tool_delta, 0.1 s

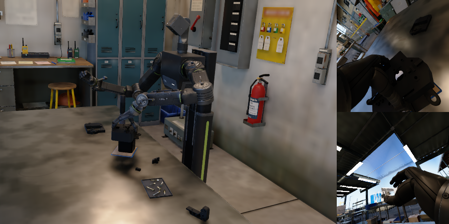R -473 394 1996, 19 0 -98, -65 -75 -12, 32, tips 13 17 104, 18 61 105, 3 61 105, -10 62 102, -23 63 92. L -188 577 1594, 0 100 2, 99 1 -16, 81, tips 13 19 99, 17 -96 99, 3 -96 101, -11 -96 99, -24 -92 82. Base. Camera 699, 2 28 96, 100 -6 0

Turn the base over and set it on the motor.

R500500500500500500500t500500500i500500500m501500500r500500500l500500500 L500500510500500500500t498476506i500517505m500511502r500510503l500499500 B500500500
